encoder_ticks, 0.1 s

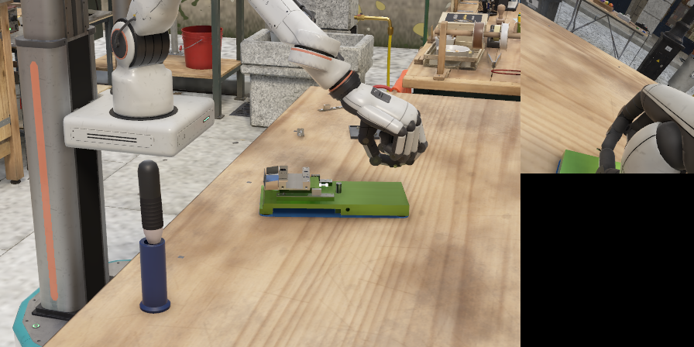R joints 34 38 84 -116 -42 122, 734 -284 836, 10 14 -98, 99 0 10, 0, tips 25 58 154, 27 74 156, 10 64 89, -14 61 79, -31 60 72. Torso joints 412. Base. Camera 951 -1918 1415, -27 90 -34, 96 29 0
2429,2477,3001,726,1572,3435,0,25,58,154,27,74,156,10,64,89,-14,61,79,-31,60,72,412,0,0,2048

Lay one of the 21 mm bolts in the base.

2465,2538,2887,688,1450,3430,0,26,64,151,28,69,153,10,64,89,-14,61,79,-30,59,72,412,0,0,2048
